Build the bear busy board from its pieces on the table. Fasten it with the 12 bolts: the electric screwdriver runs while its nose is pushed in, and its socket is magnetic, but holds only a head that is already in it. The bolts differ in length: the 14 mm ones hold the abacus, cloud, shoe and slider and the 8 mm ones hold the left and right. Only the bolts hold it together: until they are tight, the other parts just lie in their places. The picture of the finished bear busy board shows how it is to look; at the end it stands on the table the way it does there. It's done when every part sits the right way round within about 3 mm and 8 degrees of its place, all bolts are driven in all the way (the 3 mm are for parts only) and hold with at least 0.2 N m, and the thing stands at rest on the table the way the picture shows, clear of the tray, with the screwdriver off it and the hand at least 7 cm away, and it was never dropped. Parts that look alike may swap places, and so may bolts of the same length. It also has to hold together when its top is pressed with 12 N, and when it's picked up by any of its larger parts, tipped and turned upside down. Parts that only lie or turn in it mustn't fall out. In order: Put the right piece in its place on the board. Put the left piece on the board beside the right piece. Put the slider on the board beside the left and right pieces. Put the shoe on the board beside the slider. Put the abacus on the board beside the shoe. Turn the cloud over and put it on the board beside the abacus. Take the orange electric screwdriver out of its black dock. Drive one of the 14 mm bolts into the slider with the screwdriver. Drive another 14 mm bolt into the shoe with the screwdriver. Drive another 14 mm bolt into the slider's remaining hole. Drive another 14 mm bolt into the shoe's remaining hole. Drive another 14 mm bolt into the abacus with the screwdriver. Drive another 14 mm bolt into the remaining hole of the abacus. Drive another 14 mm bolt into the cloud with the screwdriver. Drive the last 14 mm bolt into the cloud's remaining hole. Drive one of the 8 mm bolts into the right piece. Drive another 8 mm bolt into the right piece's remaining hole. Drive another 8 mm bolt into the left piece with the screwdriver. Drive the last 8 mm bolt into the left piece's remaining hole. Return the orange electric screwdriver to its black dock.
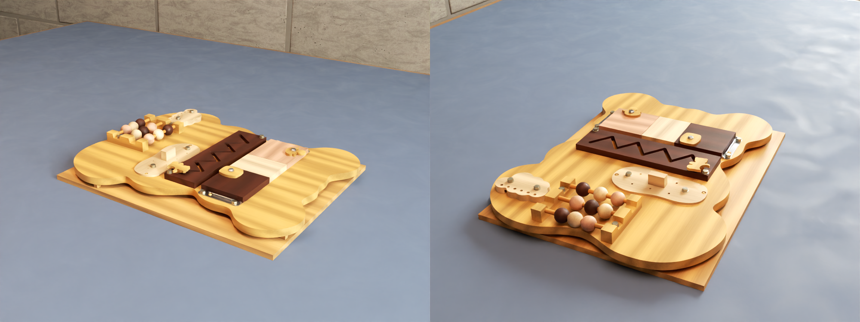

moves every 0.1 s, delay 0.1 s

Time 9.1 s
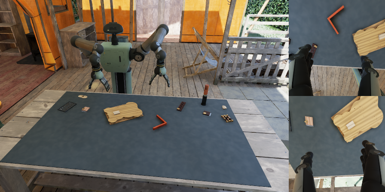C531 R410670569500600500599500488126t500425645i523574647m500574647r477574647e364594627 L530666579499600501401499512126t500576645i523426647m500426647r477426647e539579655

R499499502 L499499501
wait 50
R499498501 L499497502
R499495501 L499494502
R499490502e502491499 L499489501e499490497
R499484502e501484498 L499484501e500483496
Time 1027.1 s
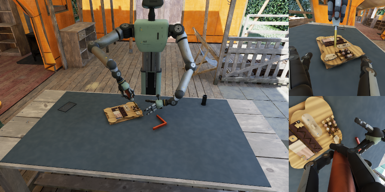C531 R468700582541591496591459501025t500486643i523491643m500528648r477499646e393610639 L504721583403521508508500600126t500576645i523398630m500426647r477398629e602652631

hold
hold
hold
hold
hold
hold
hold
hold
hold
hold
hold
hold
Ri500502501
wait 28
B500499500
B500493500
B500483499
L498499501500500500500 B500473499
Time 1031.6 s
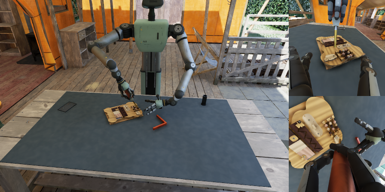C531 R466700583541591496591459501025t500486643i523491643m500528648r477499646e389610639 L501721583402521508508500600126t500576645i523398630m500426647r477398629e598652631

B501463498
Ri500503501 B501454498
B501448498
Ri500503502 B501442497
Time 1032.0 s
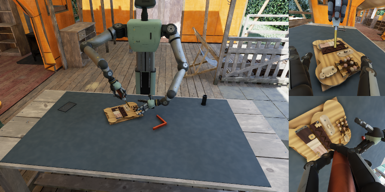C531 R445700584541591496591459500025t500486643i523491643m500528648r477499646e370610641 L480721584403521508509500600126t500576645i523398630m500426647r477398629e578652631

L501499502 B501439497
B500437497
Ri500502501 B500436497
B501438497
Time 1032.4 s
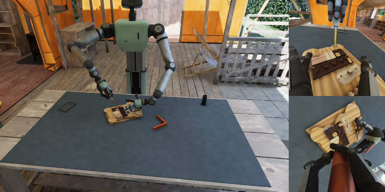C531 R416700587541591496591459499025t500486643i523492643m500528648r477499646e341610644 L451721586403521509509500600126t500576645i523398630m500426647r477398629e550652633

B501441497
B501445497
B501453498
B500461498
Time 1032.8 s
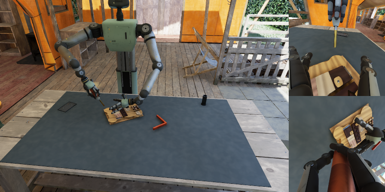C531 R390701589541591495591459499025t500486643i523491643m500528648r477499646e317610647 L425721588403521510510500599126t500576645i523398630m500426647r477398629e525652634

B500469498
B500479499
B500490500
hold
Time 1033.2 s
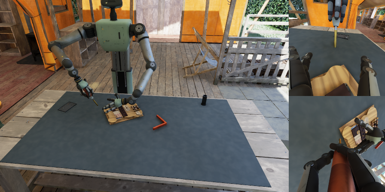C531 R380700590541591495591459498025t500486643i523491643m500528648r477499646e307610648 L415721589403521510511500599126t500576645i523398630m500426647r477398629e515652635

hold
hold
hold
hold
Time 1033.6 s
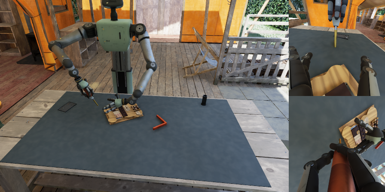C531 R381700590541591495591459498025t500486643i523491643m500528648r477499646e307610648 L417721589403521510511500599126t500576645i523398630m500426647r477398629e515652635

hold
hold
hold
hold
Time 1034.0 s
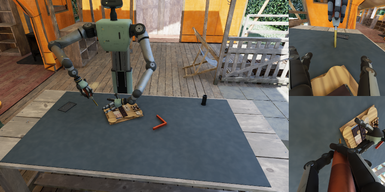C531 R381700590541591495591459498025t500486643i523491643m500528648r477499646e307610648 L416721589403521510511500599126t500576645i523398630m500426647r477398629e515652635

hold
hold
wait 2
Ri500503502
R497498502501502501500
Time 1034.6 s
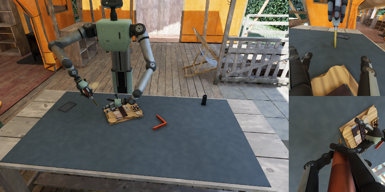C531 R381700590541591495591459498025t500486643i523491643m500528648r477499646e307610648 L416721589403521510511500599126t500576645i523398630m500426647r477398629e515652635

R493498503502505501500
R485497504504510502500i500502501
R476497507507514504500
R466497509509520506500
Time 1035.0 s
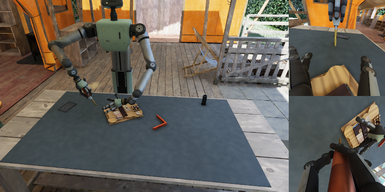C531 R376700591538592495591462486025t500486643i523492644m500528648r477499646e305609651 L416721589403521510511500599126t500576645i523398630m500426647r477398629e515652635

R458497510510525507500
R454498512511528508500
R452499514511530509500
R452500515509530509500
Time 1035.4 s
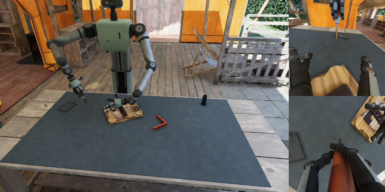C531 R357700596526596498581477447025t500486643i523492643m500528648r477499646e300607657 L416721589403521510511500599126t500576645i523398630m500426647r477398629e515652635

R452501514508530509500e491493512
R453500513507530509500t500528482
R454498512506529509500
R455498512505528509500i500501501
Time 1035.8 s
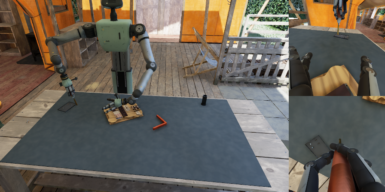C531 R335701602513599501550494414025t500486643i523492644m500528648r477499646e295604664 L416721589403521510511500599126t500576645i523398630m500426647r477398629e516652635

R455500511504528510500
R458502510503526509500
R467505509502522507500i500501500
R476507507501516506500
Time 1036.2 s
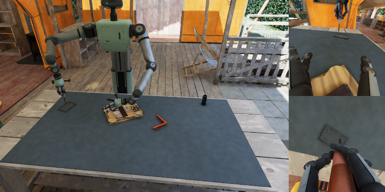C531 R315702606501600504512504401024t500486643i523492644m500528648r477499646e294603668 L416721589403521510511500599126t500576645i523398630m500426647r477398629e516652635

R486508504500510504500
R494508502500505502500
R499506501
R501502501m500470489
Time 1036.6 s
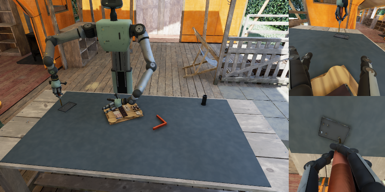C531 R309707608497600505498505400024t500486643i523492643m500528648r477499646e294605668 L416721589403521510511500599126t500576645i523398630m500426647r477398629e516652635

R501499501
hold
hold
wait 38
R502500502e502498496
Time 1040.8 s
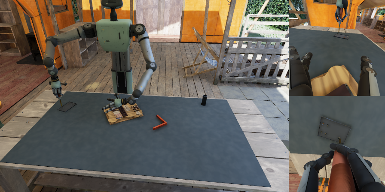C531 R309707608497600505498505400024t500486643i523492643m500528648r477499646e294605668 L416721589403521510511500599126t500576645i523398630m500426647r477398629e516652635

R503503503
R504506503
R505509504
R504507503
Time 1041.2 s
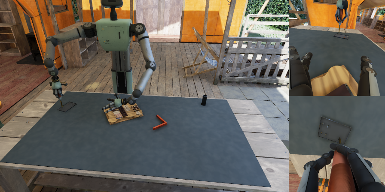C531 R310710608497600505498505400024t500486643i523492643m500528648r477499646e294606668 L416721589403521510511500599126t500576645i523398630m500426647r477398629e515651634

R502504502
R502501501
R502500501t500527483
hold
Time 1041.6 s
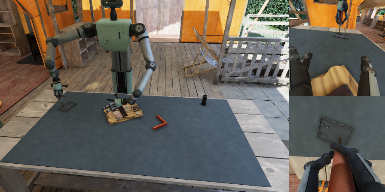C531 R311713609497600505498505400024t500486643i523492643m500528648r477499646e295606667 L416721589403521510511500599126t500576645i523398630m500426647r477398629e515651634

hold
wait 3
Rm500470488
R501498501500498501500
R501499501500494501500
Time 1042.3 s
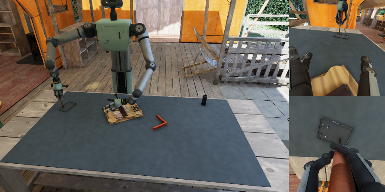C531 R311713609496600505499505400024t500486643i523492643m500528648r477499646e295606667 L416721589403521510511500599126t500576645i523398630m500426647r477398629e515651634

R502499499500488500500
R503498498500479500500
R503498496500472500500
R503498495500468500500
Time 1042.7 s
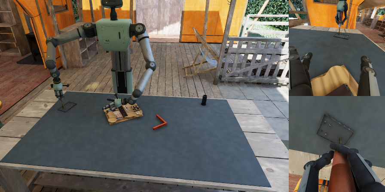C531 R311713607495600504528505404024t500486643i523492643m500528648r477499646e295606666 L416721589403521510511500599126t500576645i523398630m500426647r477398629e515651634

R503498495500465500500
R504498495500464500500
R504499495499464500500e502496494
R504499494499465500500 Le499501499
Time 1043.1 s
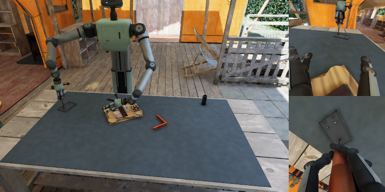C531 R312713605494600500574505433024t500486643i523491643m500528648r477499646e295605665 L416721589403521510511500599126t500576645i523398630m500426647r477398629e515651634

R505499493500465500500
R505498493500464500500
R505498493500464500500
R506499494500464500500e503496493
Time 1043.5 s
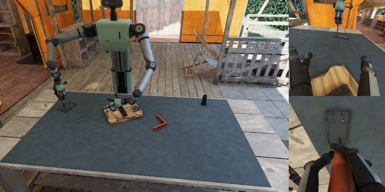C531 R314713601494600497598505481024t500486643i523492643m500528648r477499646e296604664 L416721589403521510511500599126t500576645i523398630m500426647r477398629e515652635

R506499493499464500500
R506499493499464500500
R507498493500465500500
R508498494500465500500
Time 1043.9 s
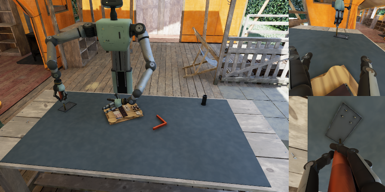C531 R316713598497600495594505535024t500487643i523492643m500528648r477499646e297603662 L416721589403521510511500599126t500576645i523398630m500426647r477398629e514651634

R508498495500466500500r500497498
R508498496500472500500
R507498496499479500500e504497491
R506498495r500497499 Le500502499
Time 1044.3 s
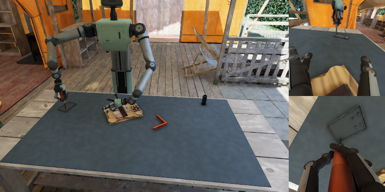C531 R319713595499600494570505571024t500487643i523492643m500528648r477499645e298602659 L416721589403521510511500599126t500576645i523398630m500426647r477398629e515651634

R506497493499500500500
R504497495500505500500
R505498496500506499500
R505499500500506499500
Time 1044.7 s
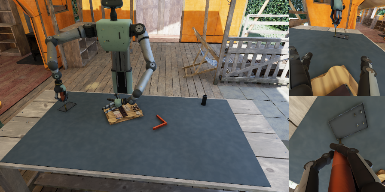C531 R321713593499600494573505569024t500487643i523492643m500529648r477499645e299603657 L416721589403521510511500599126t500576645i523398630m500426647r477398629e515652635

R503499502
R502498502499502500500
hold
R501497502
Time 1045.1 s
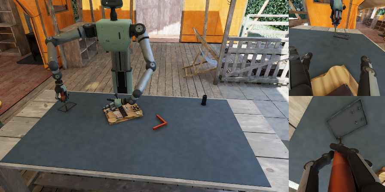C531 R322713593499600493575505566024t500487643i523492643m500529648r477499645e299603657 L416721589403521510511500599126t500576645i523398630m500426647r477398629e515652635

hold
hold
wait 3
R501498501501497500500
R501498500501493500500
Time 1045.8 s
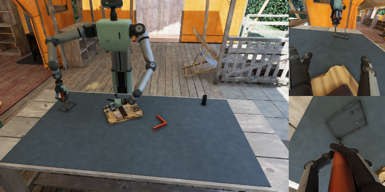C531 R322713593499600493575505566024t500487643i523492643m500529648r477499645e299603657 L416721589403521510511500599126t500576645i523398630m500426647r477398629e515652635

R501497500500490501500
R501495500500488501500
R502492500500488500500
R502490500500489500500
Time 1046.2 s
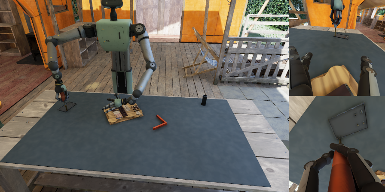C531 R322712592500600494563505577024t500487643i523492643m500529648r477499645e299602657 L416721589403521510511500599126t500576645i523398630m500426647r477398629e515652635

R502489500500492500500
R503489499
R504491499500499500500
R504493500
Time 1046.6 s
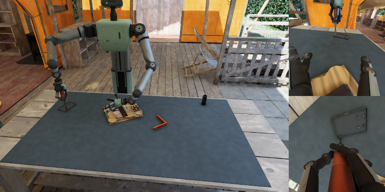C531 R322708592500600494556505583024t500487643i523492643m500529648r477499645e299600657 L416721589403521510511500599126t500576645i523398630m500426647r477398629e515652635

hold
hold
hold
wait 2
Ri500500501
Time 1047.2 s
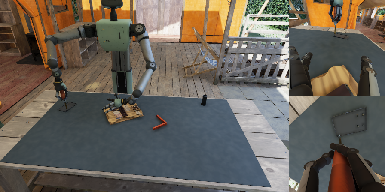C531 R323707592500600494556505583024t500487643i523491643m500529648r477499645e299600657 L416721589403521510511500599126t500576645i523398630m500426647r477398629e515652635

hold
hold
Ri500499499
hold
hold
hold
Ri500501500
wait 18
Ri500501501
R501498501499502500500
R502498504498507499500e499498502
R502500507497515499500 Le497499498
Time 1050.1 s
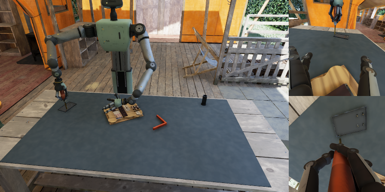C531 R323707592501600493560505580024t500487643i523492643m500529648r477499645e298600658 L416721589403521510511500599126t500576645i523398630m500426647r477398629e515651634

R502502511493526498500
R503504515491536496500
R503503517489541493500
R503504517488543492500t500526484e489502529
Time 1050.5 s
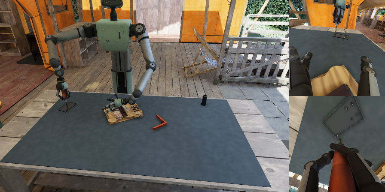C531 R324710597500598480591509540024t500487643i523492643m500529648r477499645e293602669 L416721589403521510511500599126t500576645i523398630m500426647r477398629e515652635

R503504517488543490500
R503505516489542488500i500499500
R502504517488542486500
R503504518487542484500
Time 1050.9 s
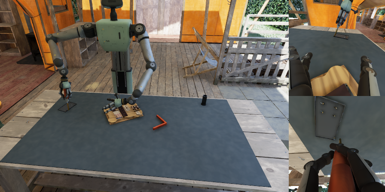C531 R325712604498593464597493476024t500487643i523491643m500529648r477499645e289602682 L416721589403521510511500599126t500576645i523398630m500426647r477398629e515652635

R503504519487541482500
R503504519487541480500
R504505518487541478500
R505506518486539477500
